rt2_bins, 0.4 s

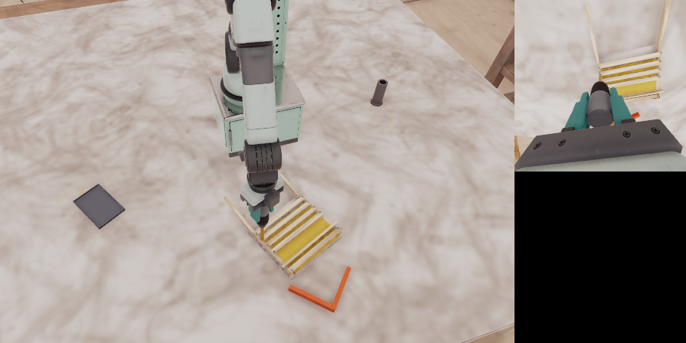R 406 -111 191, -1 1 -100, -38 92 2, 36. Camera 901 -280 1010, -59 19 -78, 30 95 0

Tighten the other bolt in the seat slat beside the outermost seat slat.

0 127 131 133 128 128 128 254
